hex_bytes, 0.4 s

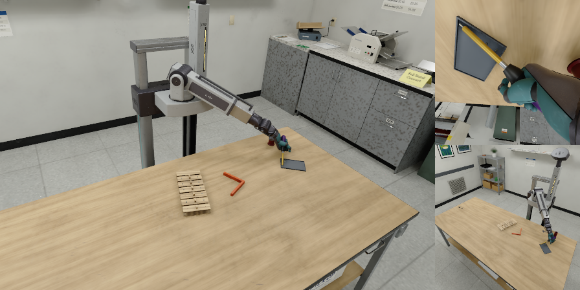R 534 989 1530, 97 6 -22, -1 98 21, 0, tips 36 65 101, 19 31 73, 5 29 74, -8 27 69, -20 28 67. Base. Camera 1815, 4 55 84, 100 -6 0

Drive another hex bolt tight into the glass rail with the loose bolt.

8875916FD79D874889FFF80A7E28107F080C7FE800800800800800800800800800800800800
